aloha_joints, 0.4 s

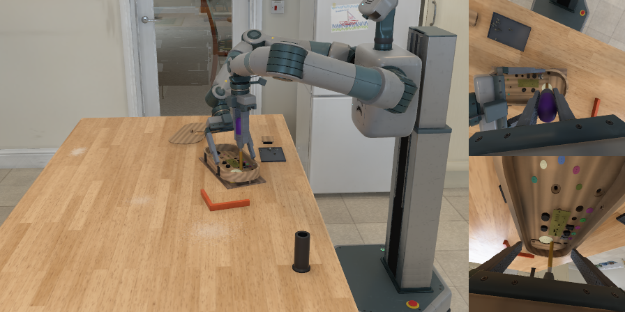R joints 101 19 -121 89 -27 40 100, 582 76 828, -24 67 -70, -94 -34 0, 128. L joints 113 26 -110 107 -72 75 -76, 559 93 908, -2 -1 -100, -50 87 0, 34. Torso joints 587. Base. Camera 646 1947 1562, -3 -93 -36, -100 4 -1
[1.965, 0.461, -1.923, 1.866, -1.259, 1.311, -1.321, 0.27, 1.756, 0.340, -2.117, 1.562, -0.469, 0.700, 1.752, 1.00, 0.587, 0.000, 0.000, 0.000]

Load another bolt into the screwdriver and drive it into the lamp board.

[1.960, 0.462, -1.920, 1.851, -1.252, 1.315, -1.337, 0.19, 1.755, 0.339, -2.116, 1.561, -0.469, 0.701, 1.752, 1.00, 0.587, 0.000, 0.000, 0.000]
